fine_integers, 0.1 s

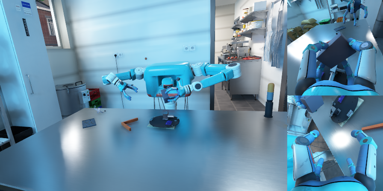R 425 -212 180, -3 77 -64, -16 -63 -76, 102, tips 0 -58 123, 58 0 123, 0 58 123, -58 0 123. L 461 65 177, 33 -92 -21, -75 -39 53, 80, tips 0 47 123, 30 0 122, 0 -46 123, -30 0 122. Base. Camera 1599 291 483, -91 -32 -24, -31 95 -9
42499,-21193,18034,-22559,1655,1255,10197,0,-5776,12328,5771,0,12342,0,5761,12303,-5778,0,12338,46106,6472,17716,17872,-6053,9459,7965,0,4696,12268,2999,0,12241,0,-4610,12290,-2994,0,12229,0,0,0

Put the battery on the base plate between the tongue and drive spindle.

42588,-19387,18336,-19865,1677,1521,10460,0,-5828,12327,5814,0,12336,0,5950,12302,-5825,0,12332,44850,1678,18185,16085,-7832,9884,6476,0,894,11028,-1444,-50,9193,0,487,10050,1372,-100,9331,2,-1,3
